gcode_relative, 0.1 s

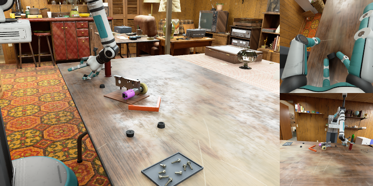R 430 194 43, -52 62 -58, 37 -45 -81, 65, tips 0 -41 146, 113 -37 129, 24 33 147, -24 33 147, -113 -37 129. Base. Camera 178 -1259 437, 37 86 -35, 92 -39 0

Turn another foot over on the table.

G91 G1 X0.0 Y0.0 Z0.0 A0.0 B0.0 C0.0 S64.8
M100 (thumb) 0.0 1.6 0.4
M100 (middle) -1.1 -1.1 0.0
M100 (ring) 0.6 -1.1 -0.4
